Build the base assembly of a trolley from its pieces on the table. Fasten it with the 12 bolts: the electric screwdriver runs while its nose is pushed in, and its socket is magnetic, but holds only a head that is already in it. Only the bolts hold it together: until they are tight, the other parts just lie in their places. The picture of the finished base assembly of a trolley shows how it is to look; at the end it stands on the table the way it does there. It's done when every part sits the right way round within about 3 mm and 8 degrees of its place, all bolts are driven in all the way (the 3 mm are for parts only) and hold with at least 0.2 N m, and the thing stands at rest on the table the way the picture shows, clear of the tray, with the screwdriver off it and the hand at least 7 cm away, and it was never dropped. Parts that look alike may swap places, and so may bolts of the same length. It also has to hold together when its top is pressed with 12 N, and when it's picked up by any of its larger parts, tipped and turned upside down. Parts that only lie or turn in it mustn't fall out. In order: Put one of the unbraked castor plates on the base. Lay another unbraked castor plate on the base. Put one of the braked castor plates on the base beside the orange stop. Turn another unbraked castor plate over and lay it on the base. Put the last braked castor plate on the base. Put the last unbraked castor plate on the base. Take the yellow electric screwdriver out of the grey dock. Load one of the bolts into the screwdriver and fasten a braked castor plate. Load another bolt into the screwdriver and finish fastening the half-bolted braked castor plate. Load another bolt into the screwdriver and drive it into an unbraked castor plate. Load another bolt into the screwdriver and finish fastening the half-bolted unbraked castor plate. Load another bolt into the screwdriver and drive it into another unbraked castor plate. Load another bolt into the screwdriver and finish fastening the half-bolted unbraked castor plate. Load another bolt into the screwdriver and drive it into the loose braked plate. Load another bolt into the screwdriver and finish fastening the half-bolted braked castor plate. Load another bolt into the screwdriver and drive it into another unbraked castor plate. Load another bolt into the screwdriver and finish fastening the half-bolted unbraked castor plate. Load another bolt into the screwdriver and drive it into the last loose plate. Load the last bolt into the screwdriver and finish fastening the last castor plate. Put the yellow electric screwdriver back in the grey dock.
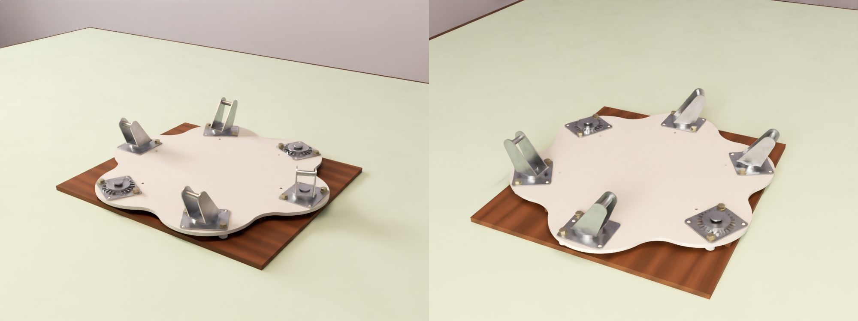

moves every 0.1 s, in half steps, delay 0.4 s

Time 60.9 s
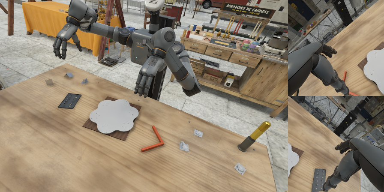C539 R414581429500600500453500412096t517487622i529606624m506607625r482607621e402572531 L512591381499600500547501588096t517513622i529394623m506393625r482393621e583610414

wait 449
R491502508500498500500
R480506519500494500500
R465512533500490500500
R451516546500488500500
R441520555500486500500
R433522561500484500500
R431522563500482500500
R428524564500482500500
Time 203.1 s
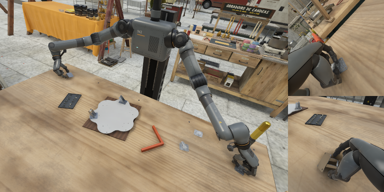C539 R354668507553585498477512403027t517516623i526576625m506543575r487540566e413603555 L645672330502600497427504568008t517471608i525437609m506456575r487460567e599611433

Lt501499500i500501500
Lt501498500i500503499m500500499r500500499
Lt501496499i500505498m500500497r500500497
Lt501496498
Lt500496499i500503499m500500497r500500497
Lm500500497r500500497
Lm500500497r500500497
Lt500499500i500502500m500500497r500500497
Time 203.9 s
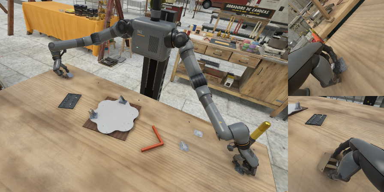C539 R354668507553585498477512403027t517516623i526576625m506543575r487540566e413603555 L645672330502600497426504568003t518468607i525441608m506456573r487460565e599611433

Lt500498500i500503500m500500497r500500497
L502502501t500497499i500503499m500500497
Li499504499m500500497r500499498
Lt501496499m500500497
Lr500499499
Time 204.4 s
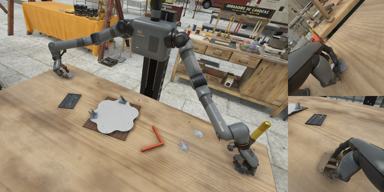C539 R354668507553585498477512403027t517516623i526576625m506543575r487540566e413603555 L646672330502600497426504568000t518465607i525443608m506456568r487460560e599611433

Lm500499498r500499499
Lr500499499
Lr500499499
hold
L500502500t500496499
hold
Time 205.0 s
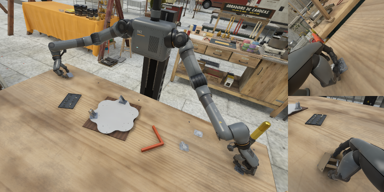C539 R354668507553585498477512403027t517516623i526576625m506543575r487540566e413603555 L646672330502600497427504568000t518465607i525443609m506455563r487458557e599611433

hold
Li500504498
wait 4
Le490504497
L500498500
L499492502
L500486500
L500486500
L500488500
Lt501497498
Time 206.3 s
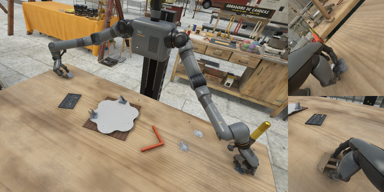C539 R354668507553585498477512403027t517516623i526576625m506543575r487540566e413603555 L646671330502600497426504568000t517465607i525443609m506455563r486457556e598612432

hold
hold
hold
hold
hold
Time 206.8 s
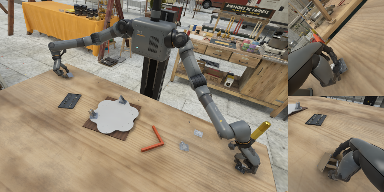C539 R354668507553585498477512403027t517516623i526576625m506543575r487540566e413603555 L646669330502600497426504568000t517465607i525443609m506455563r486457556e599612433

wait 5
L500490500
L500476500500502500500
L493464502500504500500
L486456506500508500500
L472458510500518500500
L458460514500526500500
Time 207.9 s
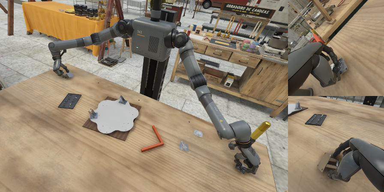C539 R354668507553585498477512403027t517516623i526576625m506543575r487540566e413603555 L646667330502600497427504568000t517465607i525443609m506455563r486457556e600612434

L449468518502530501500
L444478520502534501500
L442486520502536501500
L442492520501536502500
L442496520501536502500
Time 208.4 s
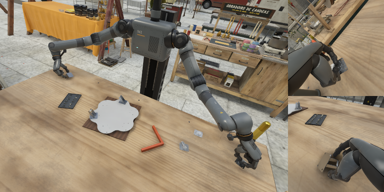C539 R354668507553585498477512403027t517516623i526576625m506543575r487540566e413603555 L639657332502600496436504577000t517465607i525443609m506455563r486457556e602617440

L441498522499536502500t502496499
L439498521499536502500
L439500521502536501500
L439502521502536501500
L442502520501536502500
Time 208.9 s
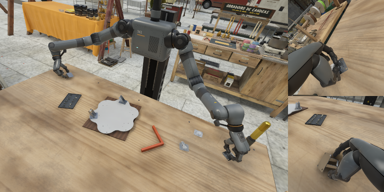C539 R354668507553585498477512403027t517516623i526576625m506543575r487540566e413603555 L623653337500600496465504594000t517465607i525443609m506455563r486457556e604623449

L442500520501536502500
L442500520500536500500
L442500518500536500500
L444500519501536502500
L442498518501536502500
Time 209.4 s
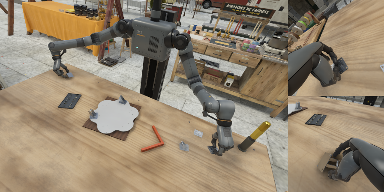C539 R354668507553585498477512403027t517516623i526576625m506543575r487540566e413603555 L607653343499600497498503600000t518465608i525443609m506455563r486457556e605626456

L442498520500536500500
L442500520500536500500
L444500520501536502500
L442500520501536502500t500496498
L442500520502534501500
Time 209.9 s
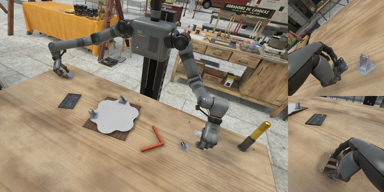C539 R354668507553585498477512403027t517516623i526576625m506543575r487540566e413603555 L590653348498600498533503595000t518465608i525443609m506455563r486457556e607626458

L442498520500534500500
L442498520500536500500
L442500520502536501500
L442500520502536501500
L442500520501536502500
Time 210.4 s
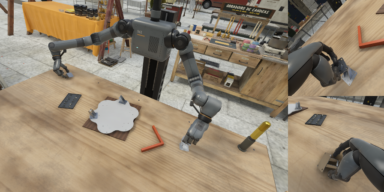C539 R354668507553585498477512403027t517516623i526576625m506543575r487540566e413603555 L574654354497600499563503578000t517465608i525443609m506455563r486457556e607625457

L442498520499534502500
L444500520500534500500
L442500520502536501500
L442500520502536501500
L442500518500534500500
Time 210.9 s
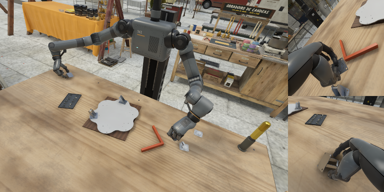C539 R354668507553585498477512403027t517516623i526576625m506543575r487540566e413603555 L556654360497600500587503549000t517465608i525443609m506455563r486457556e605624452

L442498520500534500500
L441498522500536500500
L441498522502536501500
L442498520502536501500
L442498520499536502500
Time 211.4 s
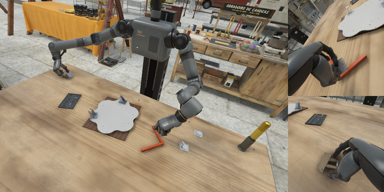C539 R354668507553585498477512403027t517516623i526576625m506543575r487540566e413603555 L541654365498600501598502520000t517465608i525443609m506455563r486457556e601623446

L442500520499534502500
L442500520500534500500
L442498520500536500500
L442500520500536500500
L440504519500536500500
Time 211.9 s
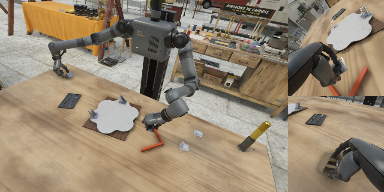C539 R354668507553585498477512403027t517516623i526576625m506543575r487540566e413603555 L524653371498600502599502486000t517465608i525443609m506455563r486457556e593620438

L442508520500534500500
L442512520500534500500
L447518517500532500500
L454524515500528500500
L465530512500522500500
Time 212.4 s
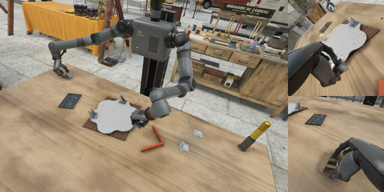C539 R354668507553585498477512403027t517516623i526576625m506543575r487540566e413603555 L508654377499600503588502453000t517465608i525443609m506455563r486457556e581617431

L477534508500514500500
L488530505
L497524503
L502514501
Lt502496498
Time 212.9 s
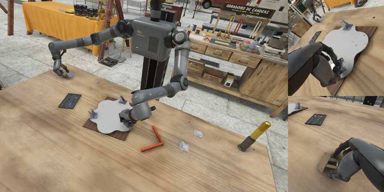C539 R354668507553585498477512403027t517516623i526576625m506543575r487540566e413603555 L494660381500600503571502430000t517465608i525443609m506455563r486457556e567613427

L500500500
hold
hold
L500500500500502500500
hold
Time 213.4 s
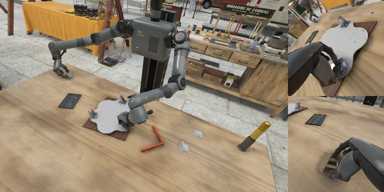C539 R354668507553585498477512403027t517516623i526576625m506543575r487540566e413603555 L493666382500600503570502428000t517465608i525443609m506455563r486457556e565613427

hold
hold
L500500500500502500500
L500502500499508498500
L500504500497512497500
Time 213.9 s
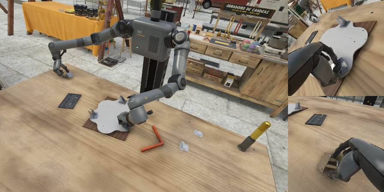C539 R354668507553585498477512403027t517516623i526576625m506543575r487540566e413603555 L493666382500600503569502428000t518465608i525443609m506455563r486457556e564613427

L500504500
L500504500
L500504500
L500504500t500496498
hold
Lt500496498i499504498
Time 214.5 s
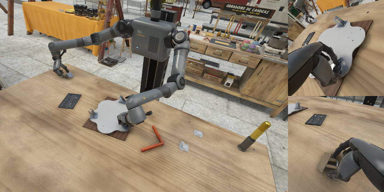C539 R354668507553585498477512403027t517516623i526576625m506543575r487540566e413603555 L493667382502600502565500424000t518465608i525443609m506455563r486457556e563612426

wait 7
Lt500497499i500502499
Lt500499500i500501500
Lt500501500i500499500
Lt500502500i500498500
Lt500503500i500497500
Lt500504500i500496500m500500501
Lt500504500i501495500m500501505r500501505
L500500500m500502507r500503506
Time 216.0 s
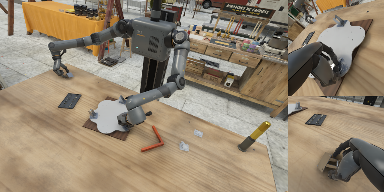C539 R354668507553585498477512403027t517516623i526576625m506543575r487540566e413603555 L493667382502600502565500424000t518465607i525444608m506455563r486457556e563612426

Li500498501m500501507r500502507
Li500499501m500500506r500501505
Lm500499504r500500504
hold
L500496500m500500502
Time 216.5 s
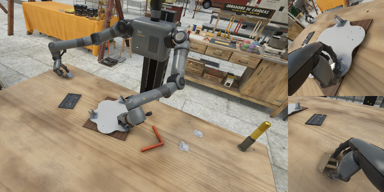C539 R354668507553585498477512403027t517516623i526576625m506543575r487540566e413603555 L493668382502600502565500424006t518470607i525438608m506457569r487460561e562612426

L500488500m500500501
L500482500
L500484500
L500488500
hold
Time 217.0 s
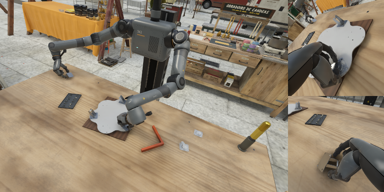C539 R354668507553585498477512403027t517516623i526576625m506543575r487540566e413603555 L493667382502600502565500424007t518470607i525437609m506456575r487460566e562612426

L500498500
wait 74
L500496500
L502480501
L502462499
L502440499
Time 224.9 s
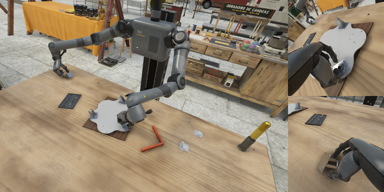C539 R354668507553585498477512403027t517516623i526576625m506543575r487540566e413603555 L493664382502600502565500424007t518470607i525437609m506456575r487460566e563611426

L500424500
L499420502
L501426502e507476483
L502442501e512472481
L500460500
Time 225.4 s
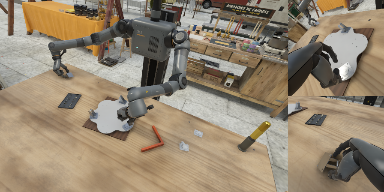C539 R354668507553585498477512403027t517516623i526576625m506543575r487540566e413603555 L493653381502600502565500424007t518470607i525437609m506456575r487460566e565610425

L500480500
hold
hold
hold
hold
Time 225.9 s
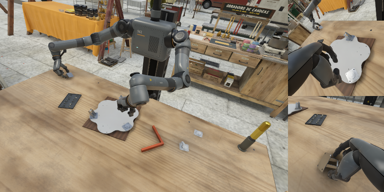C539 R354668507553585498477512403027t517516623i526576625m506543575r487540566e413603555 L493638382502600502565500424007t518470607i525437609m506456575r487460566e567605421

hold
L509502497502498501500
L526504491503490503500
L550504482507480504500
L574506477511470505500
L599504472510462507500
L621500468510458507500
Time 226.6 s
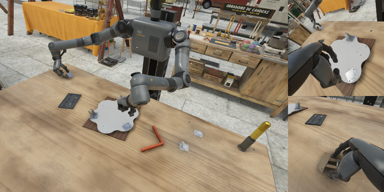C539 R354668507553585498477512403027t517516623i526576625m506543575r487540566e413603555 L494637381502600503566501425007t518470607i525437609m506456575r487460566e567605421

L639494469509454505500
L654486476508450502500
L662474483504450499500
L659462492501452498500e605488559
L648452501499456496500e600474562
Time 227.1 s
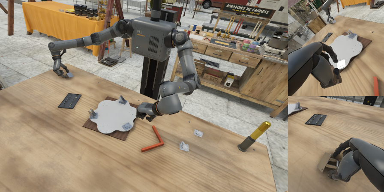C539 R354668507553585498477512403027t517516623i526576625m506543575r487540566e413603555 L524638373492599511589512456007t518470607i525437609m506456575r487460566e592611429

L631444511497462491500e589464558
L609440514495468488500e574460552
L585440517497474491500e562458544
L564446517497480491500e550460536
L545456516497486491500e536466528
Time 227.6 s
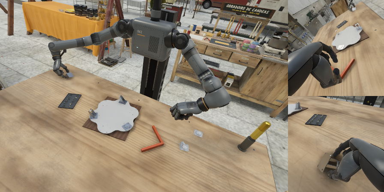C539 R354668507553585498477512403027t517516623i526576625m506543575r487540566e413603555 L563628371490599507599510495007t518470607i525437609m506456575r487460566e615608442

L528470513498492493500
L513484506499496496500e512484510
L504494501
hold
L500500500500500500500
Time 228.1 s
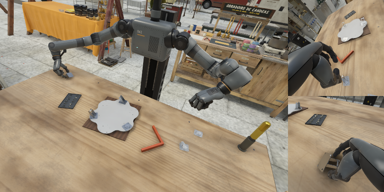C539 R354668507553585498477512403027t517516623i526576625m506543575r487540566e413603555 L582613375498600501599502516007t518470607i525437609m506456575r487460566e631598454

hold
hold
hold
hold
hold
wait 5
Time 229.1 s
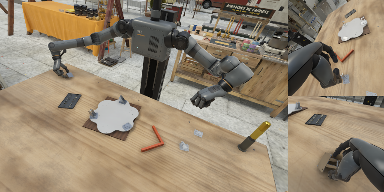C539 R354668507553585498477512403027t517516623i526576625m506543575r487540566e413603555 L583612376499600501599501517007t518470607i525437609m506456575r487460566e633596455

Rt500505500i499496500
hold
R498500499t500509500i499492500
Rt500504500i499496500
Rt500504500i499496500
Rt500503500i499496500
Rt500501500i500499500
Rt501503499i500497499m500500498r500500498
Rt501504499i500497499m500500497r500500497
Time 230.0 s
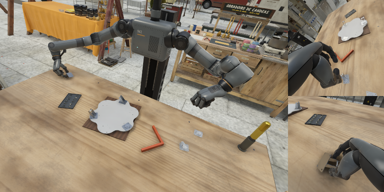C539 R354668507553585498477512403015t517524624i526569625m506543575r487540566e413603555 L583612376499600501599501517007t518470607i525437609m506456575r487460566e633596455

Rm500500497r500500497
Rt500502500m500500497r500500497
Rr500501498
Rm500500498
hold
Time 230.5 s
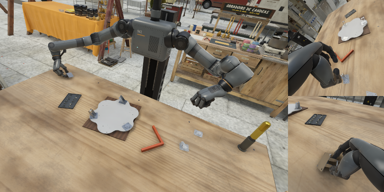C539 R354668507553585498477512403009t517528623i525565624m506543572r487540564e413603555 L583612376499600501599501517007t518470607i525437609m506456575r487460566e633596455

R502496499
R504488499
R506482500i500498500
R508480500 L502500501
R513480500501500498500
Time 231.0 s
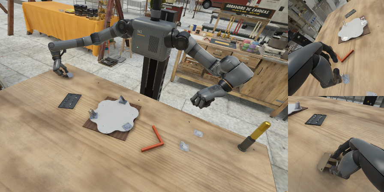C539 R354668507553585498477512403009t517528623i525564624m506543569r487541562e413603555 L583612376499600501599501517007t518470607i525437609m506456575r487460566e633596455

R517478499t500502500
R521478500i500498500r500500499
R525480501499500498500
R529484501t501503499i500497499
R532488499i500496499
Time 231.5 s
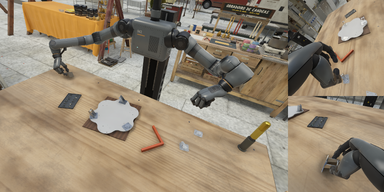C539 R356663507553585498477512403009t517528623i525564624m506543569r487541562e414602560 L583612376499600501599501517007t518470607i525437609m506456575r487460566e633596455

R534492500501500498500
R534496500
R534502500499500498500
R534506500
R530510499t500503500
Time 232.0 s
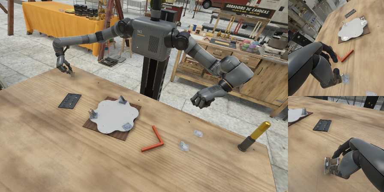C539 R365659507554584498477512403008t517529623i525564624m506543569r487541561e420603571 L583612376499600501599501517007t518470607i525437609m506456575r487460566e633596455

R525514499501500498500
R523516499
R519518500499498498500
R515518500
R513516500501500498500
